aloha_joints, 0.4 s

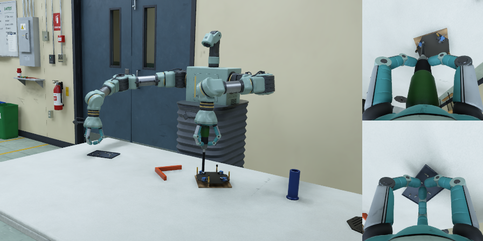R joints 86 45 -103 66 -109 78 -25, 615 -379 60, 13 4 -99, -91 -40 -13, 10, tips 0 -13 132, 11 7 133, -11 6 133. L joints 97 42 -100 79 -118 100 -122, 592 302 171, 6 1 -100, -60 -80 -5, 23, tips 0 20 132, 15 -11 132, -18 -7 132. Torso joints 333. Base. Camera 1810 1041 538, -80 -57 -18, -58 81 3
[1.691, 0.735, -1.740, 1.381, -2.058, 1.751, -2.121, 0.16, 0.000, 0.020, 0.132, 0.015, -0.011, 0.132, -0.018, -0.007, 0.132, 1.502, 0.792, -1.797, 1.160, -1.904, 1.369, -0.431, 0.07, 0.000, -0.013, 0.132, 0.011, 0.007, 0.133, -0.011, 0.006, 0.133, 0.333, 0.000, 0.000, 0.000]

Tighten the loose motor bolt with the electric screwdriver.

[1.678, 0.660, -1.787, 1.293, -2.056, 1.772, -2.218, 0.06, 0.000, 0.006, 0.122, -0.005, 0.002, 0.114, 0.004, 0.004, 0.115, 1.502, 0.794, -1.796, 1.162, -1.904, 1.368, -0.431, 0.07, 0.000, -0.013, 0.132, 0.011, 0.007, 0.133, -0.011, 0.006, 0.133, 0.333, 0.000, 0.000, 0.000]
